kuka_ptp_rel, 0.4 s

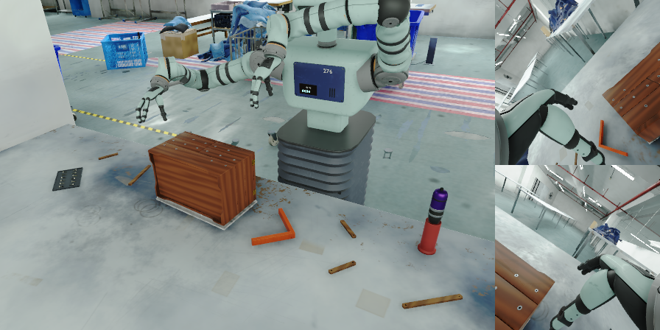R joints 9 69 21 112 88 -72 45, 498 -428 273, 31 23 -92, 95 -8 30, 81, tips 13 -10 103, 18 89 104, 3 90 105. L joints 138 40 -93 106 119 -90 122, 436 -41 385, -1 0 -100, -100 0 1, 81, tips 13 10 103, 18 -89 104, 3 -89 105. Torso joints 231. Base. Camera 1340 475 750, -74 -47 -49, -52 85 -4

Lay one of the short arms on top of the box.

R: PTP_REL {A1 0.09, A2 0.13, A3 0.00, A4 0.02, A5 0.07, A6 -0.06, A7 0.12}
L: PTP_REL {A1 -9.19, A2 2.64, A3 8.04, A4 0.66, A5 -0.32, A6 0.00, A7 -8.81}
